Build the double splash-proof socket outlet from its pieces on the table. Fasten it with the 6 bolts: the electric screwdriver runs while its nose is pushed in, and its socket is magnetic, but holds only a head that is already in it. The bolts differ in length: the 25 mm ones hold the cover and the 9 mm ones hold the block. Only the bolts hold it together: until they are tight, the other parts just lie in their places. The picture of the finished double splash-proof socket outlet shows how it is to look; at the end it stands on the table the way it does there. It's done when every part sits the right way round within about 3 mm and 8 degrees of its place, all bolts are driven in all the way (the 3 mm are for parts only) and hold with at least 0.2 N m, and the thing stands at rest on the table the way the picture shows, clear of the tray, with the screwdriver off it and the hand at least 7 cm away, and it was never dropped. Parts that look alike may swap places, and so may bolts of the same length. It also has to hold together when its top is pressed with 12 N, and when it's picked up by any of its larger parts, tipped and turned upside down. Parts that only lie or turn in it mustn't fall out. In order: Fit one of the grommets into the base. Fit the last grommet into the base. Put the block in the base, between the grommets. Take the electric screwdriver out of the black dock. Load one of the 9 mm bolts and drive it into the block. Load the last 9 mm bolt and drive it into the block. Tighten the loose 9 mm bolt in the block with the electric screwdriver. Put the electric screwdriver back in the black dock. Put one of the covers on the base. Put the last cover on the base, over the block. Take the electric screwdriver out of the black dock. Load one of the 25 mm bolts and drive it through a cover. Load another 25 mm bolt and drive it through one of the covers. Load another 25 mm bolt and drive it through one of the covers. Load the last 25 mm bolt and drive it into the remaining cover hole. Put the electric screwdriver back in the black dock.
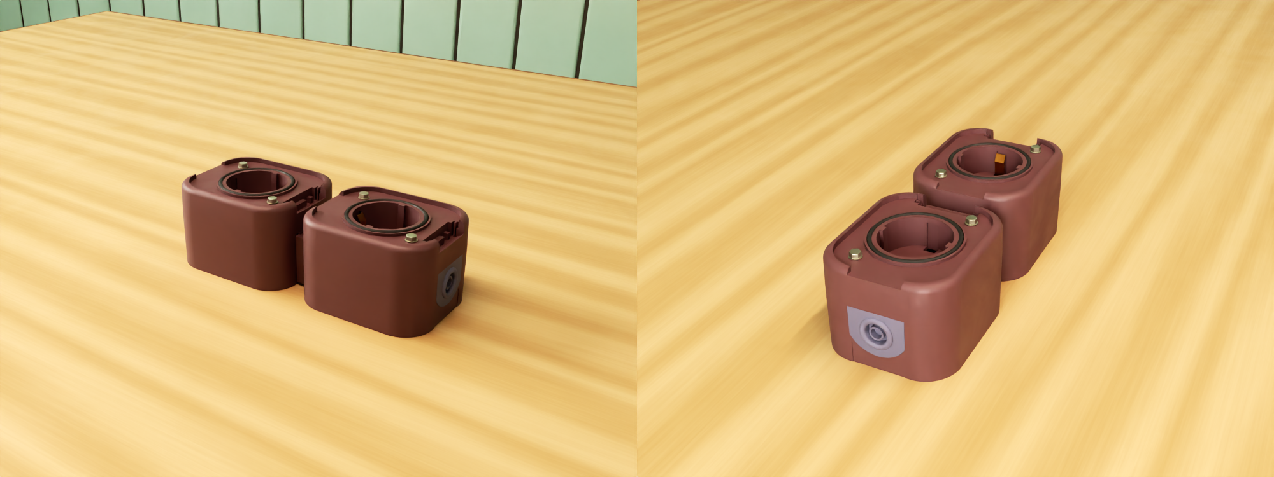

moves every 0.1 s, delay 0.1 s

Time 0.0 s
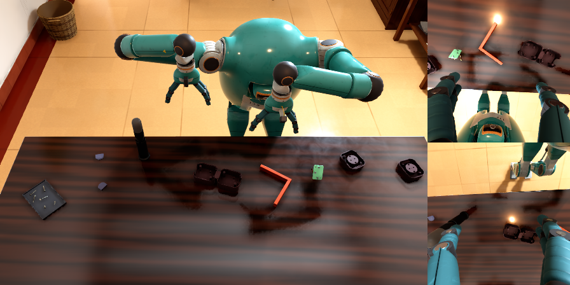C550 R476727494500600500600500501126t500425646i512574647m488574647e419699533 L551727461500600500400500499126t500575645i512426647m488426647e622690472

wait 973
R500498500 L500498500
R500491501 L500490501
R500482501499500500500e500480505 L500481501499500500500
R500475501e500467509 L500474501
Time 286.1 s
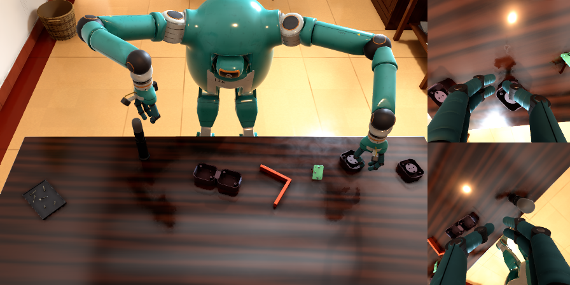C550 R446724469500600500432501573014t500484645i512515646m488515647e394675524 L644769453510599495405511530011t500515646i512486647m488486647e646693528

B498528500
B498526500
B498524500
B498522500
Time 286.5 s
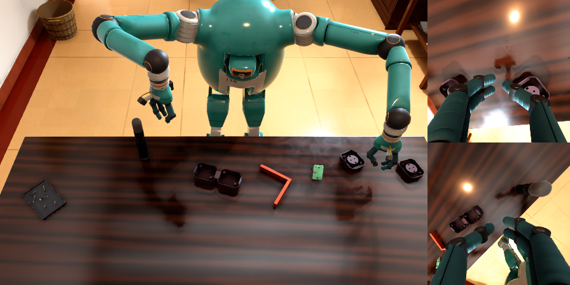C550 R458724470500600500432500573014t500484645i512515646m488515647e407675525 L656769454510599495405511530011t500515646i512486647m488486647e659694529

B498520500
B499518500
B499516500
B499514500
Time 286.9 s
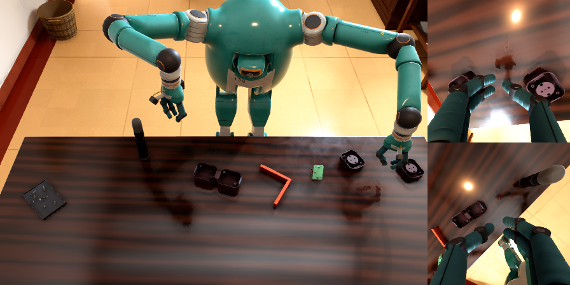C550 R467724470500600500432501573014t500484645i512515646m488515647e416675525 L665769455510599495405511530011t500515646i512486647m488486647e668694530

B499512500
B499510500
B499507500
B500504500
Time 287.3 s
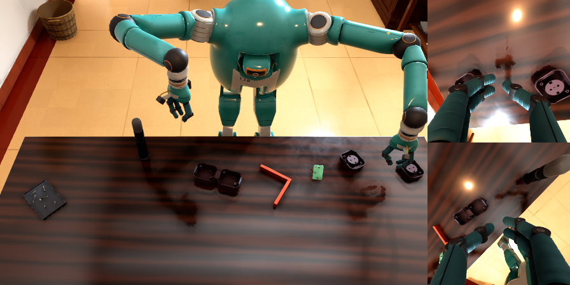C550 R472724471500600500432500573014t500484645i512515646m488515647e421675526 L670769456510599495405511530011t500515646i512486647m488486647e673693530

hold
hold
hold
hold
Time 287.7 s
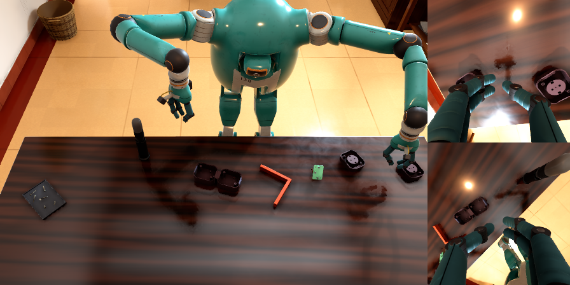C550 R472724471500600500432501573014t500484645i512515646m488515647e422675526 L670769455510599495405511530011t500515646i512486647m488486647e674694530

hold
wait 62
Rt500499500i500501501m500501500 L500499500500501500500t500501500
L497497501498504499500
Rt500497500i500503500m500503500 L493493502496509498500t500502500i500498500m500498500
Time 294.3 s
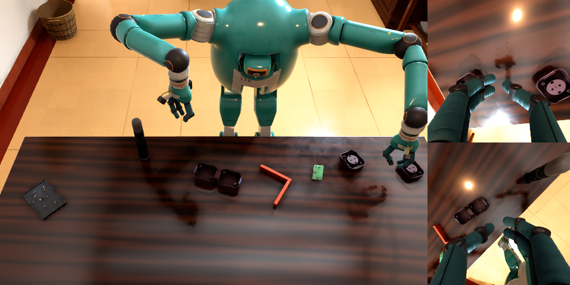C550 R472724471500600500432501573014t500484645i512515646m488515647e422675526 L670769455510599495405511531011t500515646i512486647m488486647e674693530

L481490506494516495500
Rt500497500i500503500m500503500 L468488510492521493500t500502500i500497500m500497500
Rt500496500i500504500m500504500 L458489513492522493500
Ri500504500 L454492513493520493500t500502500i500498500m500498500
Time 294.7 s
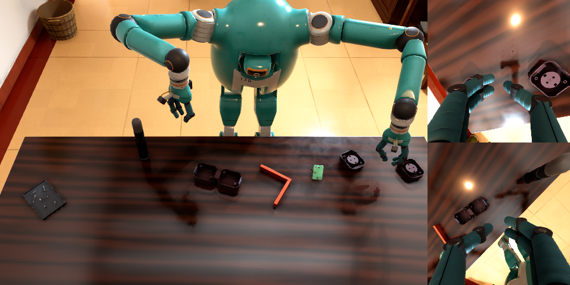C550 R472724471500600500432501573020t500481646i512518646m488518647e422675526 L662765458514598484416521549015t500517646i512485647m488485647e677690536

Rt500496500i500505500m500505500 L451496512494518493500
Rt500497500 L449498511495517493500t500502500i500498500m500498500
Rt500495500i500505500m500505500 L448499511496516492500
Ri500503500 L448500511496515492500t500502500i500498500m500498500e490506477
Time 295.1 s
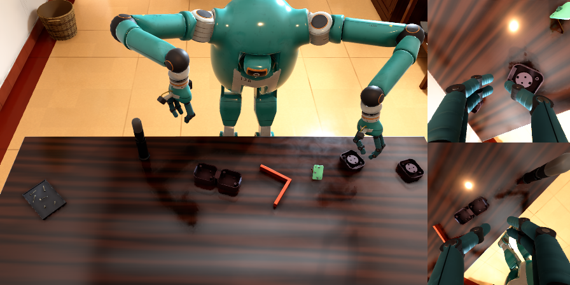C550 R472724471500600500432500573029t500477646i512523647m488523647e422675526 L641762463518593469436535568019t500519646i512483647m488483647e677689536

Rt500495500i500505500m500505500 L448503510495516492500
L449506508495516491500
Rt500495500i500505500m500505500 L449510507495517489500
Rt500497500 L450513505495518487500
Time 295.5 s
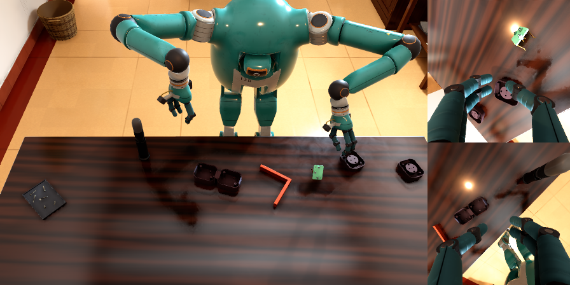C550 R472724471500600500432500573039t500471646i512528647m488528647e422675526 L618763467522588458459547578022t500520646i512481647m488481647e671694524

Rt500495500i500505500m500505500 L457516500495519485500e464522460
L467518495494519484500
Rt500497500i500503500 L481516494495515487500
Rt500498500 L492512495497510491500
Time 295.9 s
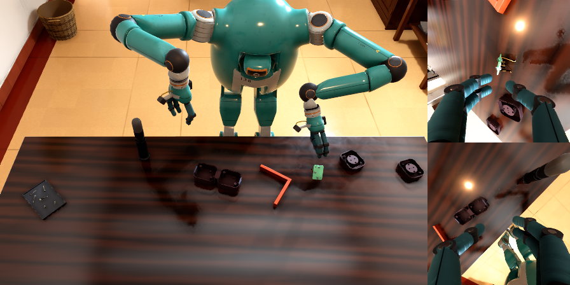C550 R472724471500600500432500573049t500467646i512532647m488532647e422675526 L600770467526579444494559580023t500520646i512481647m488481647e656704508

L499506497499505495500
hold
L500500500
hold
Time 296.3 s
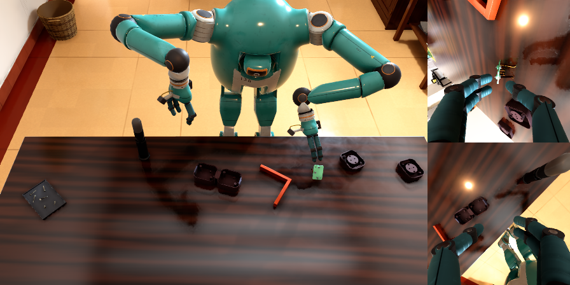C550 R472724471500600500432501573051t500465646i512533647m488533647e422675526 L598773466528575439507561579023t500521646i512481647m488481647e653706505

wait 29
L500501499
L502505496
L505510492500501500500
L506514490
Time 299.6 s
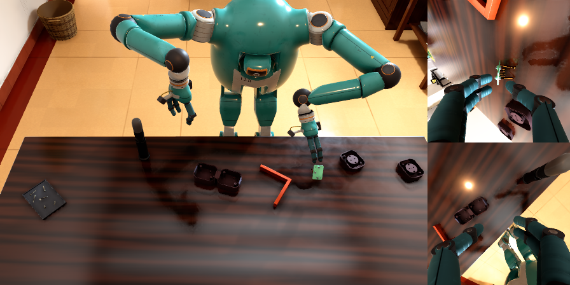C550 R472724471500600500432501573051t500465646i512534647m488533647e422675526 L598774465527575439507561579023t500520646i512481647m488481647e653707505

L506515490t500499500
L504512491
L503508494
hold
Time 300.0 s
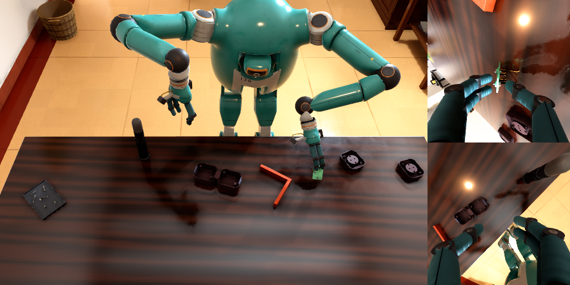C550 R472724471500600500432501573051t500465646i512534647m488533647e422675526 L600780460527575439507561579022t500520646i512481647m488481647e654709506

hold
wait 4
Lt500496500i500504500m500505500
Lt500494500i500506500m500506500
Lm500506500
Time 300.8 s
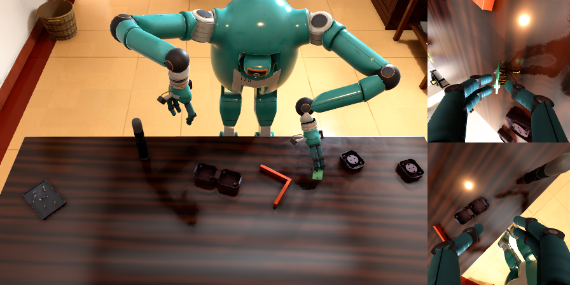C550 R472724471500600500432501573051t500465646i512534647m488533647e422675526 L601781460527575439507561579018t500518646i512482647m488483647e654709506

Lt500494500i500506500m500506500
Lt500494500i500506500m500506500
Lt500494500i500506500m500506500
Li500506499m500504499
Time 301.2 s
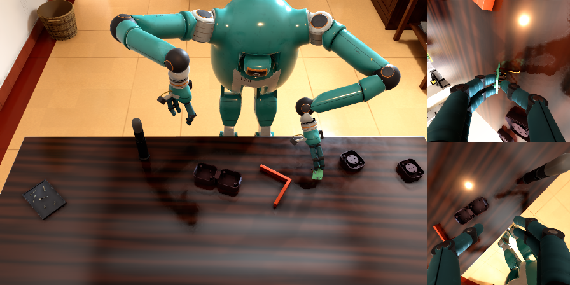C550 R472724471500600500432501573051t500465646i512534647m488533647e422675526 L601781460527575439507561579005t500511646i512489647m488489648e654709506

Lt500497498i500503498
Lt500494497i500505498m500506497
Lt500493496
Li500505498m500506497
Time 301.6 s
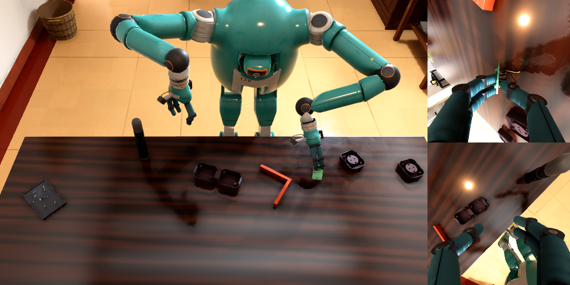C550 R472724471500600500432501573051t500465646i512534647m488533647e422675526 L600780460527575439507561579003t500510646i512490647m488490647e654709506

Lm500506498
Lt500494498
hold
hold
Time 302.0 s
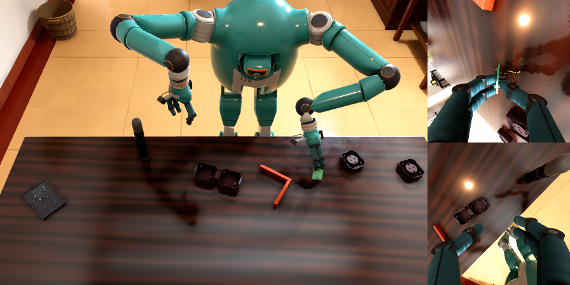C550 R472724471500600500432501573051t500465646i512534647m488533647e422675526 L601780460527575439507561579002t500510645i512490647m488490647e654709506

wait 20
R501498500499502499500 L500498499
R504495501498506498500 L500495499
R511492503497511497500 L498485500
R518490504496516496500 L497474501501500501500
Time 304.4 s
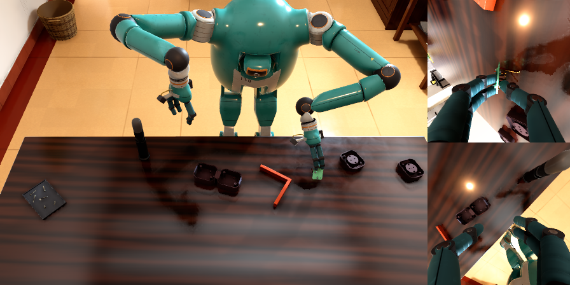C550 R473723471502600498435503576051t500465646i512534647m488533647e422674527 L600780460527575439507561579002t500510646i512490647m488490647e654709506

R526492506496517495500 L494467501507499508500
R533496507497516494500 L490466502514496516500
R536499507497515495500 L486470503519494521500
R536501507497514495500 L482475502521493522500
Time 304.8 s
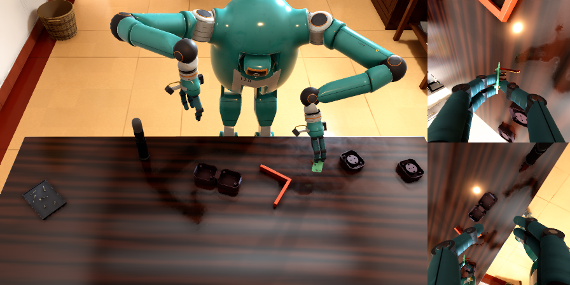C550 R484720473508599491456511589051t500465646i512534647m488533647e423673526 L598767461519583448498553585002t500510646i512490647m488490647e657700508

R536502507498512495500e511495489 L479479501522492522500
R536503507498511495500 L476483501524492521500e495494496
R536505507498511495500 L474487501525492519500
R535506506498511495500 L471487501525492518500
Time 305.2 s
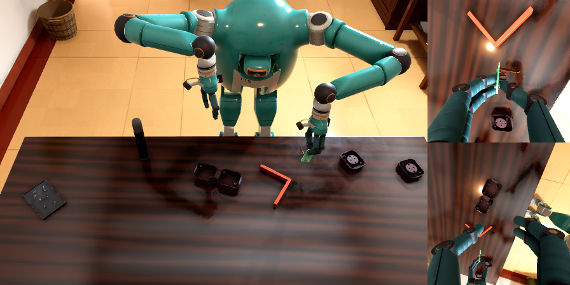C550 R500721476512598486475517595051t500465646i512534647m488533647e428671520 L588758463494598480476518595002t500510646i512490647m488490647e658695509

R534510505499511495500 L470492504526492517500
R535508504498511495500 L469491504526492516500
R535509504498512495500 L468494504527493514500
R534511503499512494500 L467497504529493513500
